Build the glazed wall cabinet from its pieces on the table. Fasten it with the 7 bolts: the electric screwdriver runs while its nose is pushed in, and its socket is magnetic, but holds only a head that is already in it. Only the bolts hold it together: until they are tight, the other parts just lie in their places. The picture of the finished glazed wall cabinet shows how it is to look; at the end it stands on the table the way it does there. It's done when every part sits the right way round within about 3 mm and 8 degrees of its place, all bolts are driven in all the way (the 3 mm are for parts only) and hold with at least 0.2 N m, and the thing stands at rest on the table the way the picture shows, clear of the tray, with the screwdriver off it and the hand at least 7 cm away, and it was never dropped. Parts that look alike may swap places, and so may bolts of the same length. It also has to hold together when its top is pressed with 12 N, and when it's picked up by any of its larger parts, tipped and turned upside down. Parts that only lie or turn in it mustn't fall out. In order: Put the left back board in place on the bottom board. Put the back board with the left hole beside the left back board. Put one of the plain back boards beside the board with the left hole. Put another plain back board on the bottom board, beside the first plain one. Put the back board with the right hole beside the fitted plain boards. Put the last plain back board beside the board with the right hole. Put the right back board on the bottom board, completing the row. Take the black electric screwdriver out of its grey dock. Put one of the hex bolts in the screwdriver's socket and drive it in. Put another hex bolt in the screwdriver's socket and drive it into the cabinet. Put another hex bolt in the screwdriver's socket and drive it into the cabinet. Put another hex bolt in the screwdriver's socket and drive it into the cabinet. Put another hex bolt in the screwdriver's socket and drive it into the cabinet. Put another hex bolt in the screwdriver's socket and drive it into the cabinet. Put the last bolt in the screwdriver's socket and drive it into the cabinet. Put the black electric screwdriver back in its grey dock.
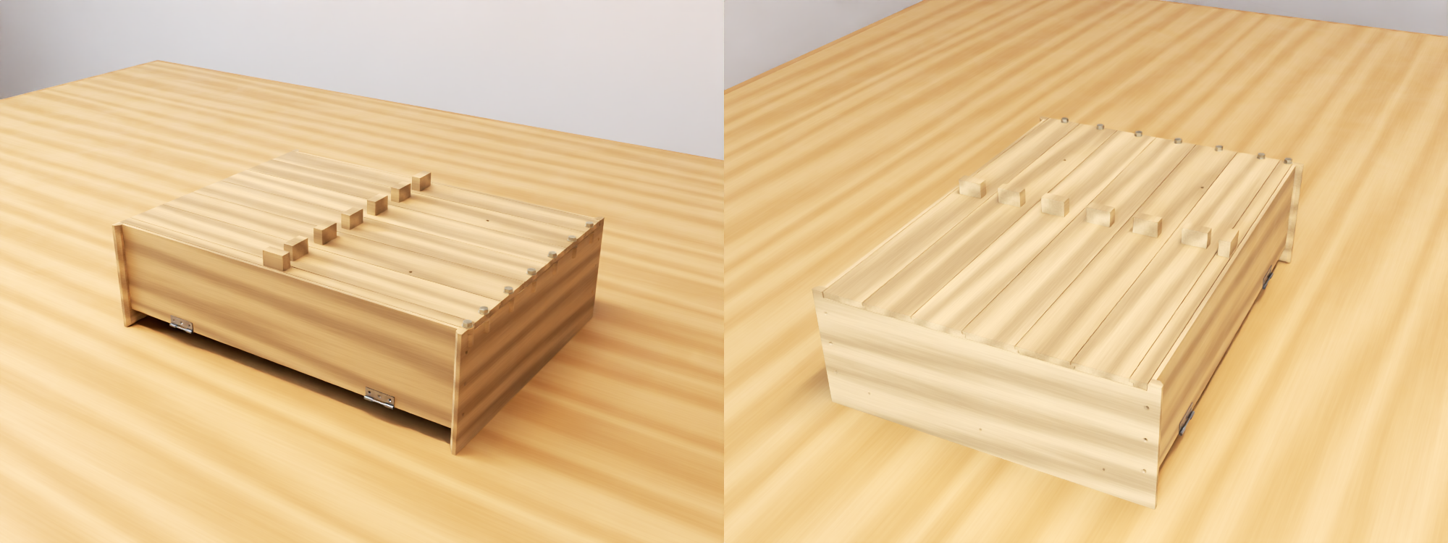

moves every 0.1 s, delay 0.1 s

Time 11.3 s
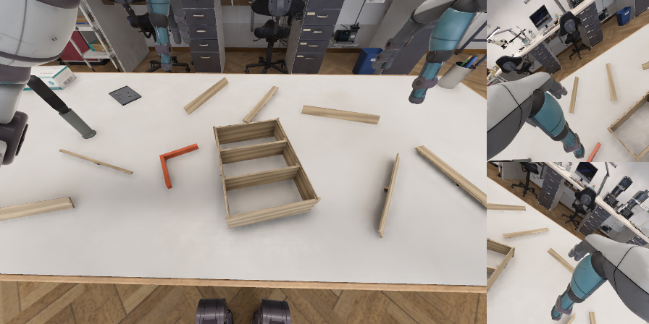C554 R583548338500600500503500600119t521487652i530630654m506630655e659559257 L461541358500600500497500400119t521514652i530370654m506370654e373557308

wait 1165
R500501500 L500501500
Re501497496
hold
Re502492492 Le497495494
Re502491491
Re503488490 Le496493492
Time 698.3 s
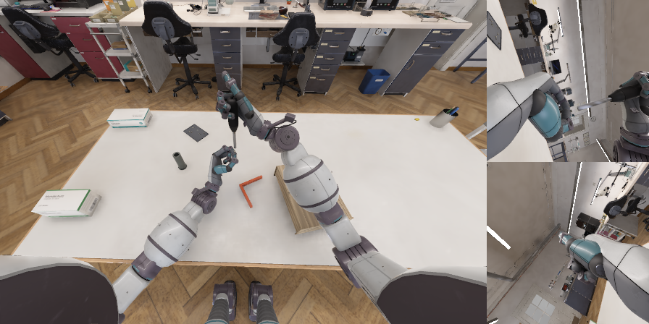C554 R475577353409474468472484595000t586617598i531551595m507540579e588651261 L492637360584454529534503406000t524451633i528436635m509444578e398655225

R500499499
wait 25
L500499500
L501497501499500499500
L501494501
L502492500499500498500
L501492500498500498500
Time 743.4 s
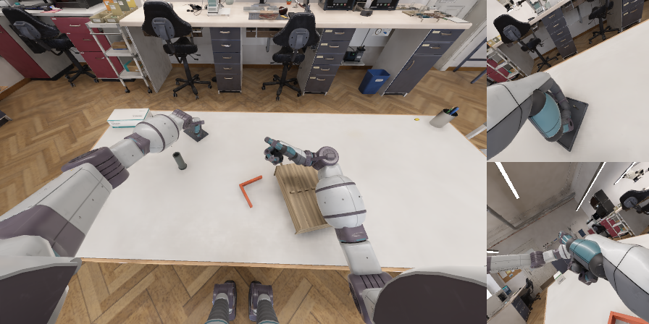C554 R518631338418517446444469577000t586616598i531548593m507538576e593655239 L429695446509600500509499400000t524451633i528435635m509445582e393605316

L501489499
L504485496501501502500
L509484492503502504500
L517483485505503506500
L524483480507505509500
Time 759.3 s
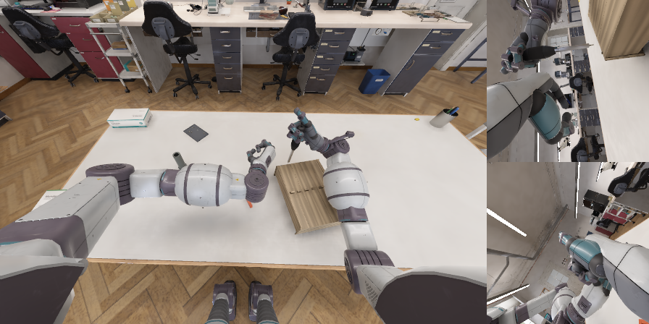C554 R543613357423471443445483582000t586616598i531548593m507538576e593652254 L509648378459542581421527446002t524457633i527425636m508445593e396615310

L459515536489491486500e474493490
L458515536490491485500
L457515537490490485500e477491492
L457516537490490485500
L457515537490491486500
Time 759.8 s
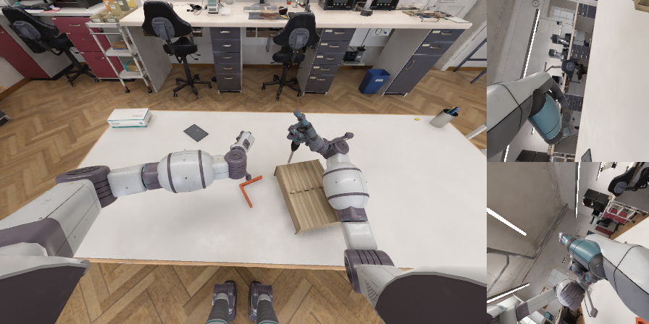C554 R543614356424471442445483581000t586616598i531548593m507538576e593652254 L488657396460566564439533428002t524457633i527425636m508445593e385611305

R500500500 L457516535489491486500e482490493
L458515535489491485500
L458514537490490485500
L458515537490491485500e490491499
L457516538490491485500
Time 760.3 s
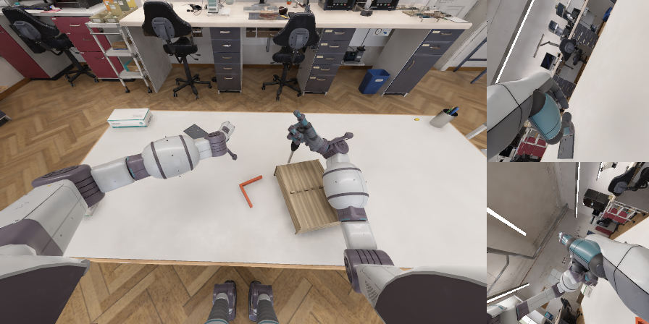C554 R543615356424471442445483581000t586616598i531548593m507538576e593652255 L468666413470585544460530414002t524457633i527425636m508445593e378607303

L456514538490491485500
L457516536489490485500
L457515536490490486500e499489507
R500499500 L457515537490491486500
L456515537490491485500
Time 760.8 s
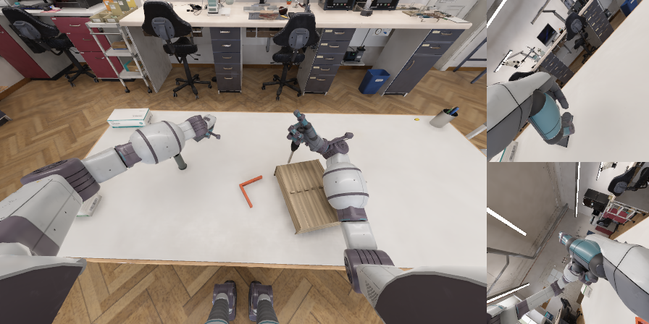C554 R543614357424471442445483581000t586616598i531548593m507538576e593652255 L447674432487596523482521404002t524457633i527425636m508445593e377602306

L456517536490490485500
L456517536490490485500
L456517536490491486500
L459517533491492487500
L466519527493493490500
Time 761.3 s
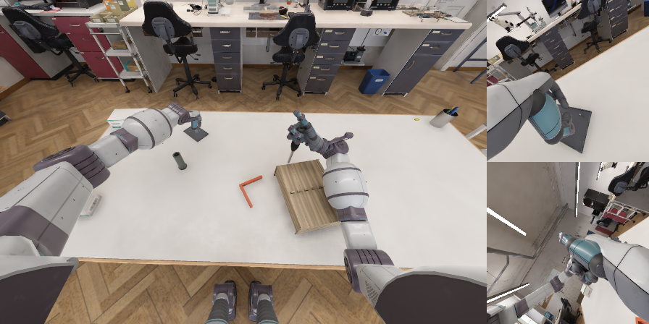C554 R543614357424471442444483581000t586616598i531548593m507538576e593652255 L426683449510599504501504400002t524457633i527425636m508445593e386599315

Ri500500495 L476519520495494493500
L486518512497496496500
L493514506499498498500
L497511502
L500507500
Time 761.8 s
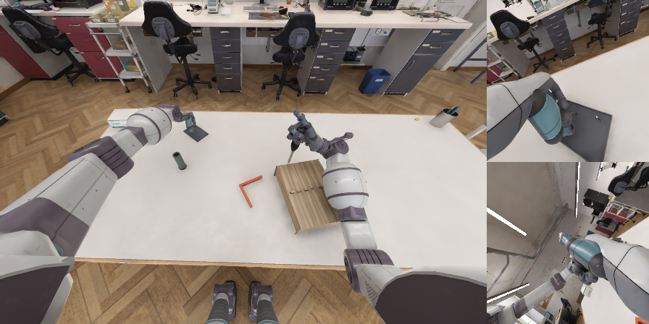C554 R543615357424471442444483581000t586616598i531548593m507538576e593652255 L419691455518598499507498400002t524457633i527425636m508445593e398600321

hold
hold
L500500500
hold
hold
hold
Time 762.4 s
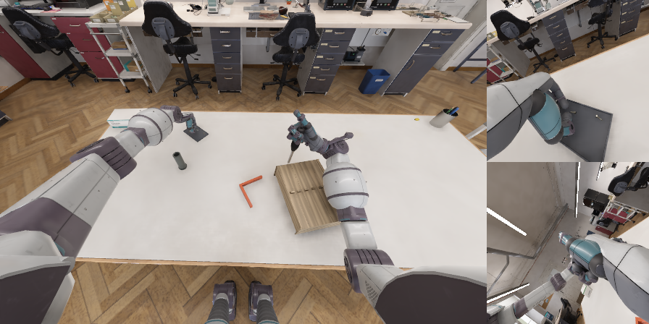C554 R543615357424471442445483581000t586616598i531548593m507538576e593652255 L419692455518598500507498400002t524457633i527425636m508445593e399600321

hold
hold
Re512495500
Re526489499
Re536484499
Re537483500
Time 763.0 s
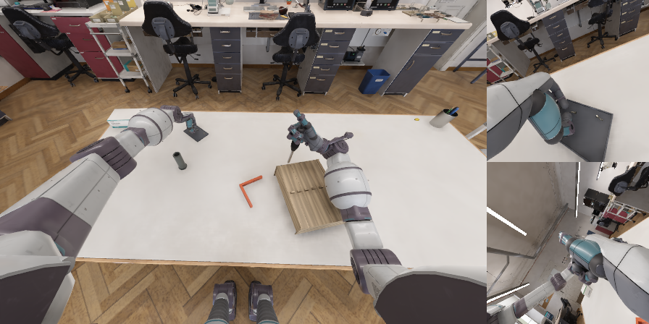C554 R543614357424471442444483581000t586616598i531548593m507538576e601649255 L419692455518598500507498400002t524457633i527425636m508445593e399600322

Re535482501
Re534480502
Re532478503
Re531478504
Re529478505
